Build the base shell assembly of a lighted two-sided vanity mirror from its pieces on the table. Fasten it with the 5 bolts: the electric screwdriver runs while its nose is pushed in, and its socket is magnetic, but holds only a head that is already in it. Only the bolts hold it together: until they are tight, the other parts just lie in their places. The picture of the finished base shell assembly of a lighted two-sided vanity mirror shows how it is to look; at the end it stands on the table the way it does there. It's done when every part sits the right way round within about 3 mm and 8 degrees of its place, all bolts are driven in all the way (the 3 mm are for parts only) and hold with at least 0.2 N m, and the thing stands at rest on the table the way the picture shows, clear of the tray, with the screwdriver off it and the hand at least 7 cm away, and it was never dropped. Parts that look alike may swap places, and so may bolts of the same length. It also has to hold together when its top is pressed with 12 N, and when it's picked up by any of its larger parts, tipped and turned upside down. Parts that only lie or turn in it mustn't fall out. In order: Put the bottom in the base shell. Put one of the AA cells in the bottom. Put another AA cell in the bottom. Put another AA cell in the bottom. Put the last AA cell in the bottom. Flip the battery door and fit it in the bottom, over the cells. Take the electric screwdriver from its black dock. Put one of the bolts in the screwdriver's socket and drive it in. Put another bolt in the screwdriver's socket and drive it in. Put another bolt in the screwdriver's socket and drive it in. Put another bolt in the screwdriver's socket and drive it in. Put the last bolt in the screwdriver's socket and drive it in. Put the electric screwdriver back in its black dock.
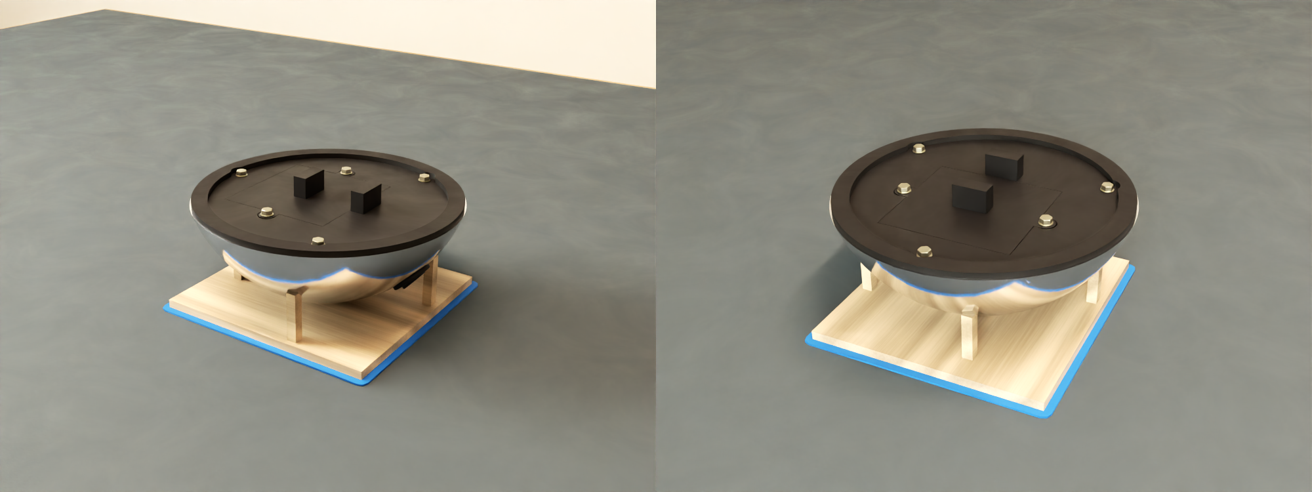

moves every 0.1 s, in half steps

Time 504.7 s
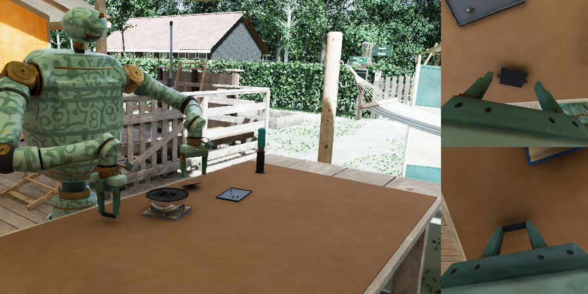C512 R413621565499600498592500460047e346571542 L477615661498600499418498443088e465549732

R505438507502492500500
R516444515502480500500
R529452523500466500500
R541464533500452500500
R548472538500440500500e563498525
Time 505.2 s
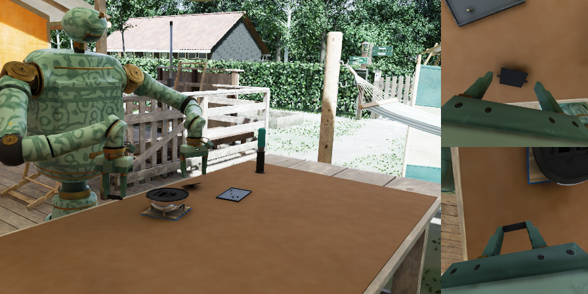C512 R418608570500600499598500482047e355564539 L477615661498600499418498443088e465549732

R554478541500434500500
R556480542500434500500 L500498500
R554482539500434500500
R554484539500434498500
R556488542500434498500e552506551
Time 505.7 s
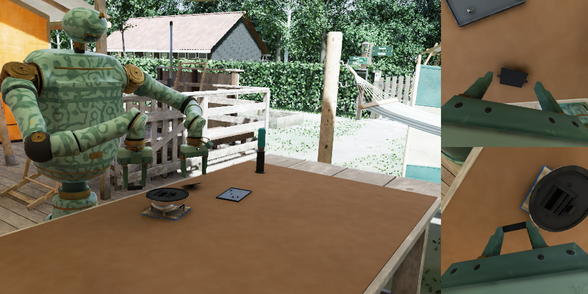C512 R433603580499600499591501541047e371564548 L478615661498600499418498443088e466549732

R558492544500434498500
R556496544500434498500
R558498542500434498500
R552502539500440498500
R543510535500448498500e529510558
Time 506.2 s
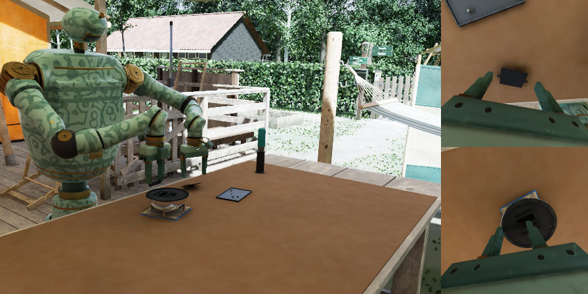C512 R449603590499600499553501585047e385564563 L478615661498600499418498443088e466549732

R530520527501462496500
R516530515500478498500
R505528505500490498500
R502522500
R500512500
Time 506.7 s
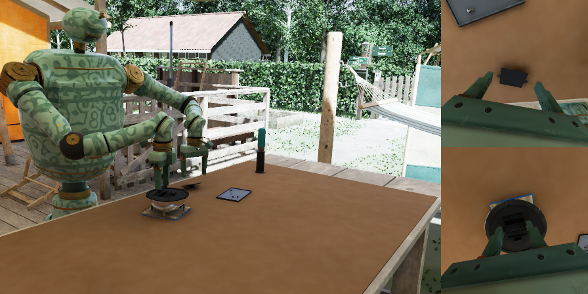C512 R454609594501600500535500594047e386567571 L478615661498600499418498443088e466549732

hold
R498500500
hold
hold
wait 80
R500500500491500503500
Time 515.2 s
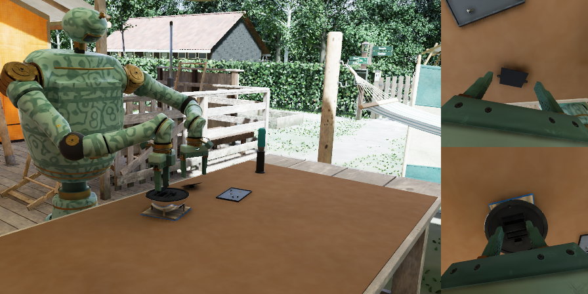C512 R453609594501600499535500594047e386567571 L478615661498600499418498443088e466549732

R500504498483500505500
R500506498481500507500
R498506500485500506500
R498506500491500503500
R500506502
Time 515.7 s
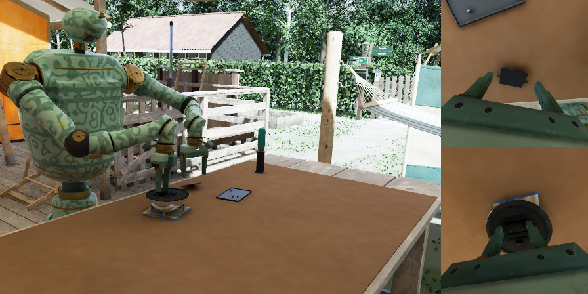C512 R453611594496599487535513593047e389565574 L478615661498600499418498443088e466549732

R499506504
R499504504502500498500
R500504502507500497500
R500504500509500497500
R500504502511500498500
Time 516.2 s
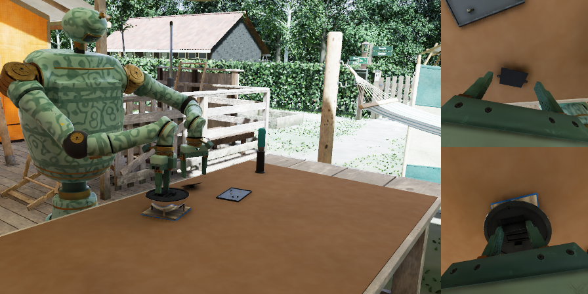C512 R454612594498600491535509593047e388566573 L478615661498600499418498443088e466549732

R500506502509500497500
R500506502509500497500
R498506502507500497500
R498504502
hold
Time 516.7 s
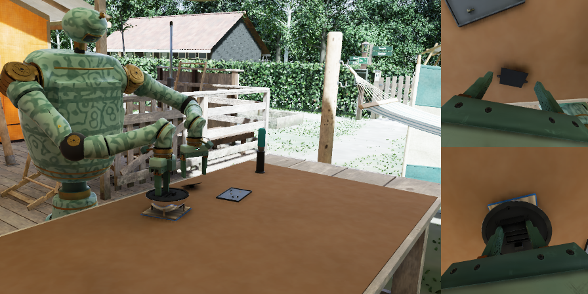C512 R454614594500600497535503594047e386568572 L478615661498600499418498443088e466549732

hold
hold
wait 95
R500498502502500500514
R500498502502500500505
hold
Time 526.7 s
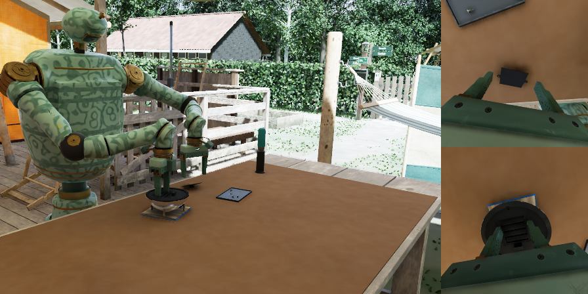C512 R454614594500600497535503594052e386568572 L478615661498600499418498443088e466549732

hold
L500500500500500500497
R498492500 L500508500
R500480502 L500518502500500500495
R500464502502502498500 L500530502
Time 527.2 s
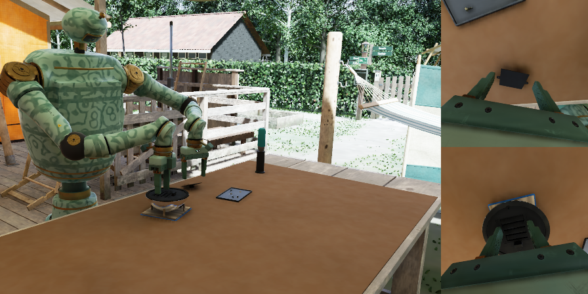C512 R454611595500600498535502594052e387567572 L478618661498600499418498443080e465550732

R498450502507504495500 L500536500500500500497
R493444503518510487500 L500536500
R491442505530518481500e467516468 L498530502
R491446507542526477500 L498520502
R490450509551528474500 L498512502
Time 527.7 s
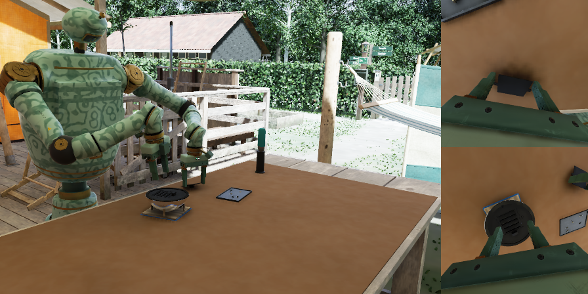C512 R452597596517596520547474584052e381569565 L478625661498600499418498444077e464553731

R489450506555530473500 L498508500
R487448506559530473490e429554500 L498502500500500500460
R487448504561526476500 L500498500500500500460
R487450504562524478474 L500498500500500498460
R487452504564522480500e440546533
